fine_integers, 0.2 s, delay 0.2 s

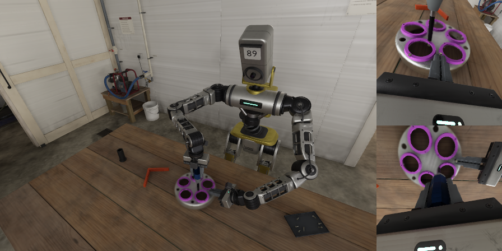R 493 -108 169, 0 0 -100, -25 97 0, 33. L 464 -42 48, -3 -93 -37, -100 4 0, 2. Base. Camera 1021 246 854, -68 -50 -54, -55 83 -7
49319,-10838,16858,-3935,31163,-9,3326,46438,-4205,4797,14458,-15055,9898,178,0,0,0

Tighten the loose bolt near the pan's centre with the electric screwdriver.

49311,-10929,16230,-3916,31157,0,2326,46417,-4099,4229,14575,-15135,9792,0,-8,4,-2
